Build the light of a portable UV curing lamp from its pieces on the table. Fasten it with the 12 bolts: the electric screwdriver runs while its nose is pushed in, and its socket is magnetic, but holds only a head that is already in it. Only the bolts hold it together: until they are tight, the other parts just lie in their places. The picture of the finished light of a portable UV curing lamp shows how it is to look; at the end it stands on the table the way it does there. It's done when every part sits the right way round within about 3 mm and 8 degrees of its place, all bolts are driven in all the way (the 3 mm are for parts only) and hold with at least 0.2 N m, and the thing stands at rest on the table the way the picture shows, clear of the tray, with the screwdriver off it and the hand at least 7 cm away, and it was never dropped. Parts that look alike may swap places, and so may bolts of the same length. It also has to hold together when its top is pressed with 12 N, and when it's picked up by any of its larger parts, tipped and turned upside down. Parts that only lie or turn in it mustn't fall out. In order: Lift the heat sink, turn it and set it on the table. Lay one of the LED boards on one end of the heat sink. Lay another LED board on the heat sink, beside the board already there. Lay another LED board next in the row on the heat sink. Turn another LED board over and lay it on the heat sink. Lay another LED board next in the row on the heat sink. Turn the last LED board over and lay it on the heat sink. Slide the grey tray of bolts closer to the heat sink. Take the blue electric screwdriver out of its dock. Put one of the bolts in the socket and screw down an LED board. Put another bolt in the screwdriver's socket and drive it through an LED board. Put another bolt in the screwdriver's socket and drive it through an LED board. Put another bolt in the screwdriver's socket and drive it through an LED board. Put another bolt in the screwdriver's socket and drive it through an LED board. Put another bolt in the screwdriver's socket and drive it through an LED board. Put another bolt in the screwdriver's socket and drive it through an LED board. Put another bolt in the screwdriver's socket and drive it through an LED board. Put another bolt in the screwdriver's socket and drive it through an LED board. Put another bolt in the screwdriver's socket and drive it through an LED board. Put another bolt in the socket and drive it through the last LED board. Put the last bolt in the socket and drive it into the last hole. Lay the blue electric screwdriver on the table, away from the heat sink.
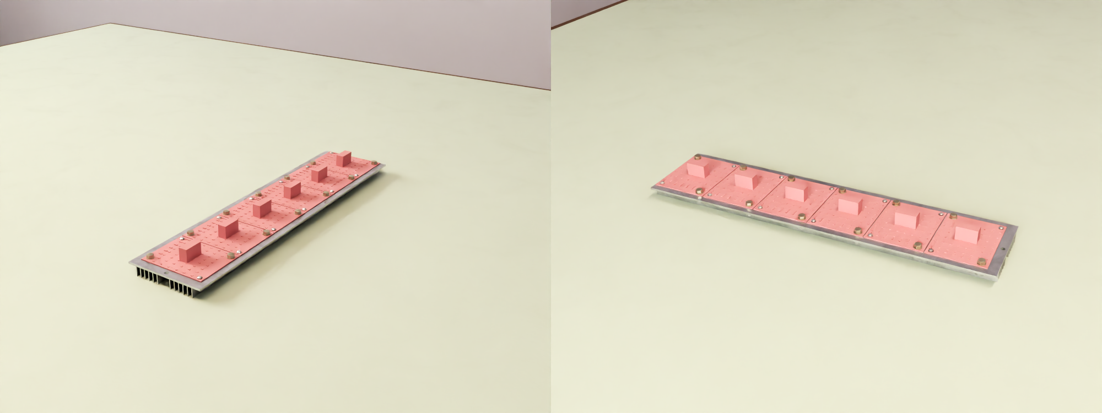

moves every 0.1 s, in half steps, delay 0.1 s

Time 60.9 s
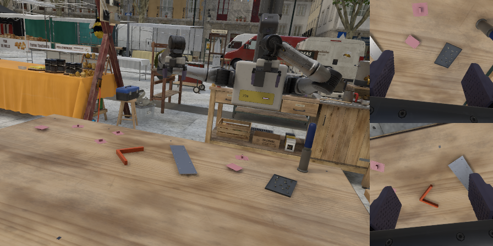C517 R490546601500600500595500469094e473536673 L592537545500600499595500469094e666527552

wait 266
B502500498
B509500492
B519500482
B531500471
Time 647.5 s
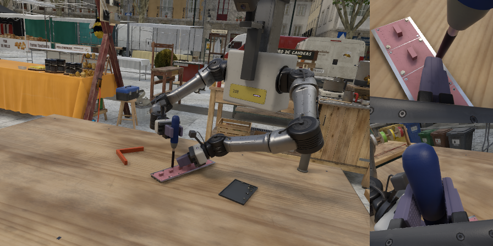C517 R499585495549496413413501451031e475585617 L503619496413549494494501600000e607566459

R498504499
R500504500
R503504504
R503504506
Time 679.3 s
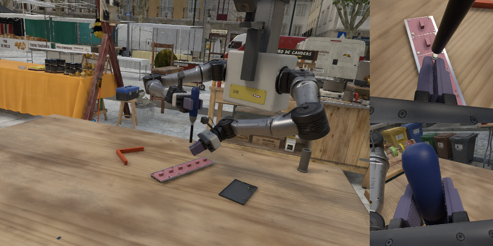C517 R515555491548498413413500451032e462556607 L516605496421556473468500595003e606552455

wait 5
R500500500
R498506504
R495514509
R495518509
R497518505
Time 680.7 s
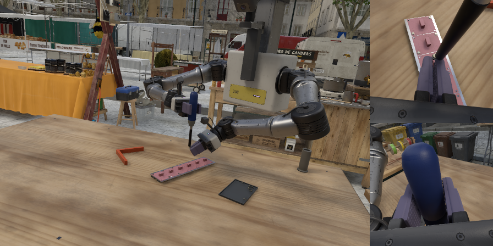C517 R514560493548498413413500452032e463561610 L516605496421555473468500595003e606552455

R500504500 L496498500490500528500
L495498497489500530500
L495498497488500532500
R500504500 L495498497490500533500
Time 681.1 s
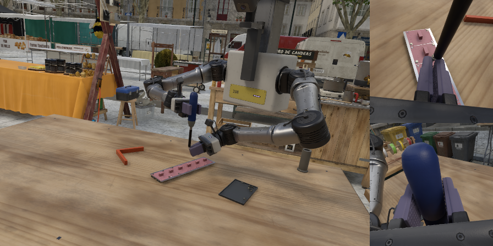C517 R514560493548498413413500452032e463561610 L514606496412537470468500595003e609560456

L494498499491500531500
L494496499491500531500e507530513
L494496499489500530500
R500504500 L495496497489500530500
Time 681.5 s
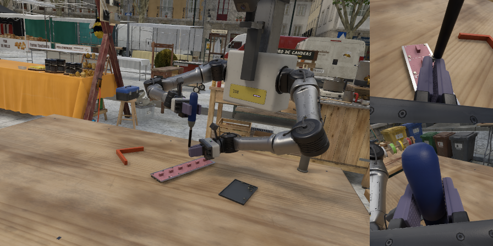C517 R514560493548498413412500452032e463562610 L513605496406515468468500595003e611568459

L496498498492500523500
hold
R500504500
L498496499
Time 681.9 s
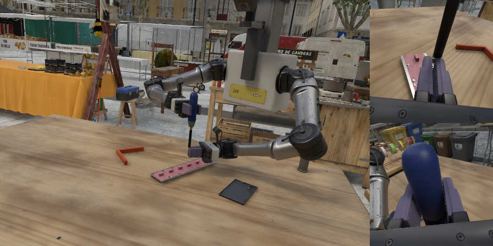C517 R514561493548498413413500452032e463562610 L513606495405502468468500595003e612573461

R500498500
R500492500
R500488500
R500486500
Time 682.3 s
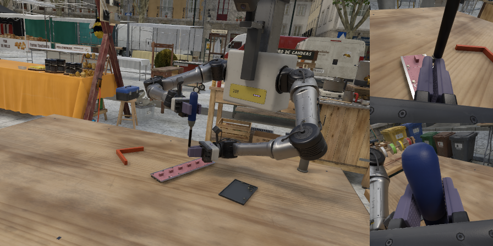C517 R514560493548498413413500452032e463561610 L512605495405501468468500595003e612572461

hold
hold
R500498500
hold
L500502500
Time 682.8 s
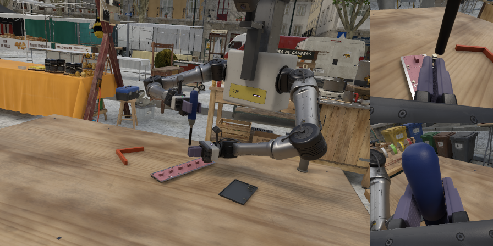C517 R515558493549498413413500451032e463559610 L513605495405501468468500595003e612572461

hold
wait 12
R499500497
R498504495
R498508495 L500498500
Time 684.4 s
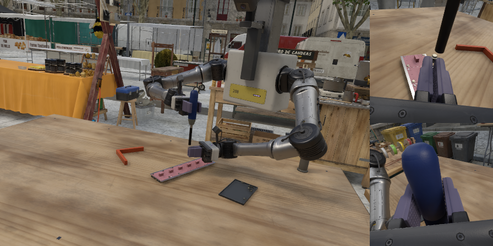C517 R514558493548498413413500452032e463559609 L513605495405502468468500595003e612573461

R500508496
R501506498
R502504501
R502504501
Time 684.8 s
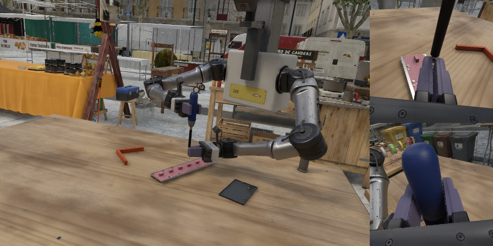C517 R514560492549498413413500451032e463561609 L513605495405502468468500595003e612572461

R499502502
R497502501
R496500500
R497500496
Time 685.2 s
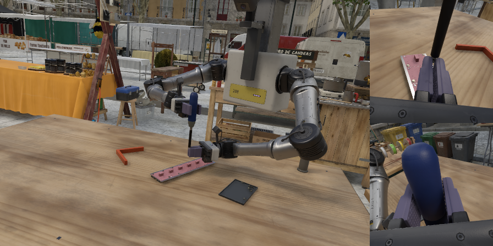C517 R514560492549498413413500451032e464562609 L513606496405502468468500595003e612572461

R500500496
R502502496
R503502499
R502502501
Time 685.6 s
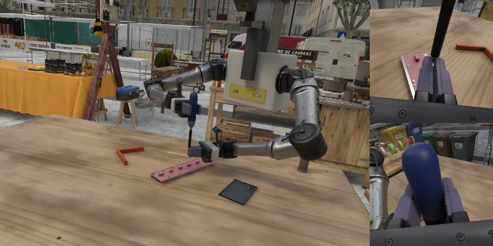C517 R514560492548498413413500451032e463561609 L513605495405502468468500595003e612572461

R501504503
R499506502
R500510500
R498512499
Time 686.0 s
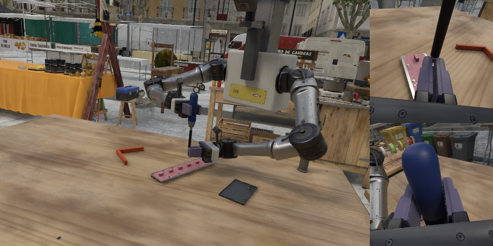C517 R514561492548498413413500452032e464562609 L513606496405502468468500595003e612573461

R499510497
L498496499
R500506500
R500506500
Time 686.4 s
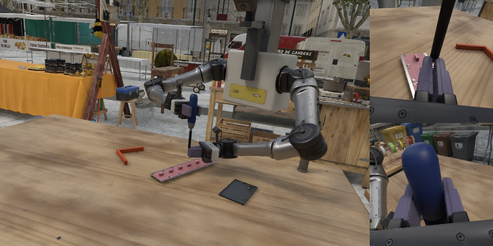C517 R514562492549498413413500451032e464563609 L513606495405502468468500595003e612573461

L500494500
R500502500 L500496500
R501500498
R498500499 L500498500
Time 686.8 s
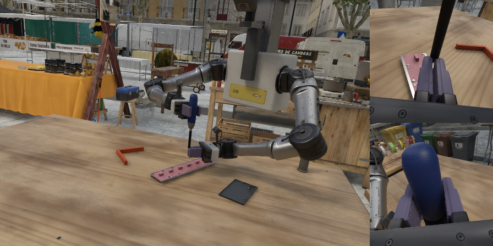C517 R514562492549498413413500451031e464563609 L513606496405502468468500595003e612573461

hold
R500502500
L501498498
L501498498
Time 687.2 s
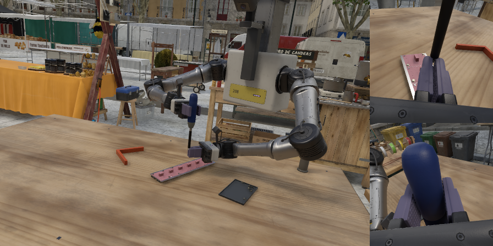C517 R514561492549498413413500451031e464562609 L513606496405502468468500595003e612573461

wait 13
L500498500500500500514
L500498500500500500511
hold
hold
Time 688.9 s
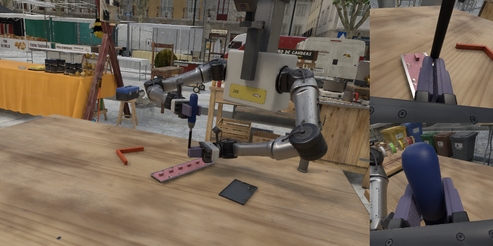C517 R514561492549498413413500451031e464562609 L513606495405502468468500595002e612573461

hold
hold
hold
hold
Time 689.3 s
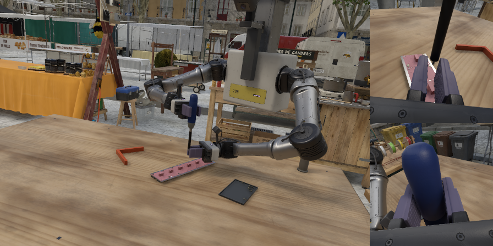C517 R514562492548498413413500452031e464563609 L513605495405502468468500595013e612572461

hold
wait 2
L512502504502502492500
R500500500 L528506508505504482500
R501508498 L545524512509508466500
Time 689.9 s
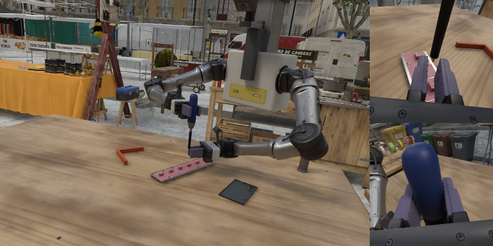C517 R514562492549498413413500451031e464563609 L514606496405506469469500595013e612572460

R503518499 L557546512513510453500
R503538499 L552552509513510453500
R503554499 L539548502510508463500e510468485
R503566499 L519530499507506479500
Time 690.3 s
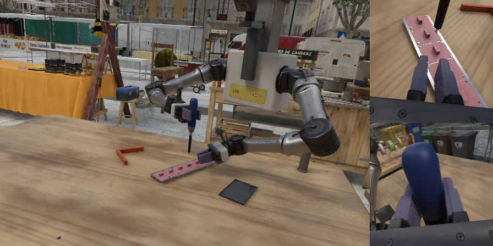C517 R515568491549498413413500451031e465567609 L525614498410536476475501597013e618566457

R503566499
R503554499 L500502500
R501536498
R498518499
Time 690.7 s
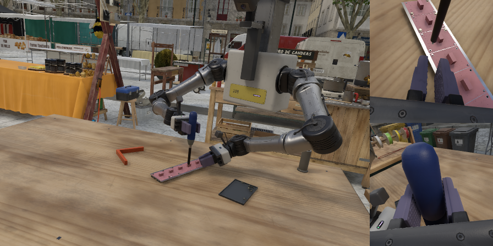C517 R515580491549498413413500451031e472580611 L527617498412542479477500597013e619564455

hold
hold
L500500500
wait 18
L499500502500500500486
R501502498 L497498510501498498500
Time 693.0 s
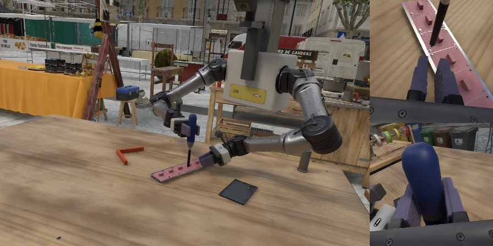C517 R515581491548498413413500452031e473582611 L526617498412542479477500597013e619564455

R501506498 L493494521500496496500
R501508498 L488490541502492492500
R500510500 L484490557503490490500
R499510502 L481498562503490490500
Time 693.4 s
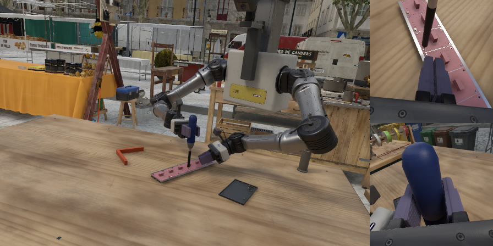C517 R516583491549498413413500451031e474583611 L525616502414545476474500597000e614565457

R498508504 L484510553502490492500
R499506502 L491520529
R498504499 L497522510
L501516498
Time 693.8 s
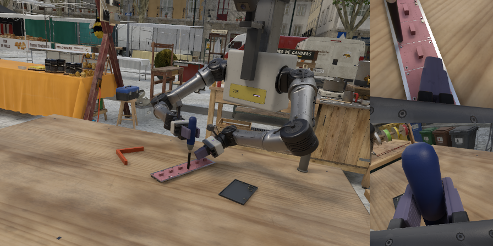C517 R515584492549498413413500451031e475584612 L522617513418550472468500595000e603570462

R497504496 L501508498
R501500498 L502508501
R504500502 L502508501501500498500
hold
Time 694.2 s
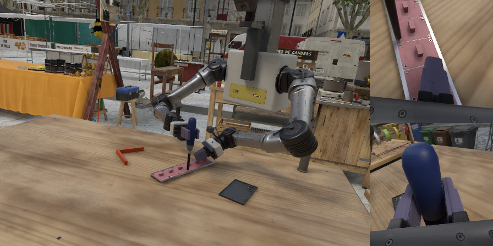C517 R515585491548498413413500452031e475585611 L522619513417549472468500595000e604571463

R503500504
R498500504
R495500502
R495500497
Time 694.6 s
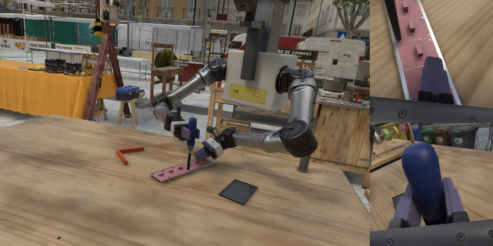C517 R516585491548498413413500452031e475585612 L522619513418549472468500595000e604571463

R498500495
R502498496
R504498497
R504500500
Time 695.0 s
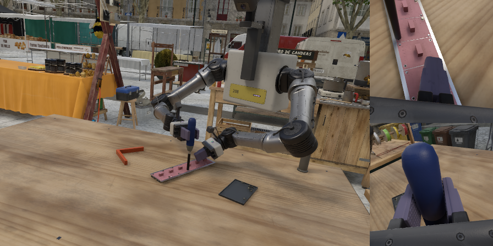C517 R515585491548498413413501452031e475585611 L522619513418549472468500595000e604571463

R501502503
hold
hold
R502502501
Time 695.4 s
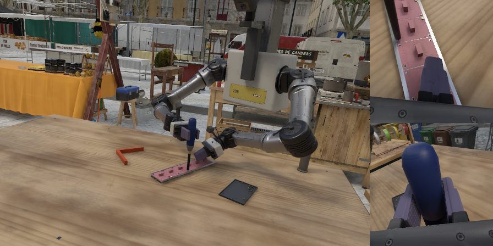C517 R515585491548498413413500452031e476585611 L522619513418549472468500595000e604571463

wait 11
R502504501
hold
hold
hold
R504504502
hold
hold
hold
hold
R502504501
R501504498
hold
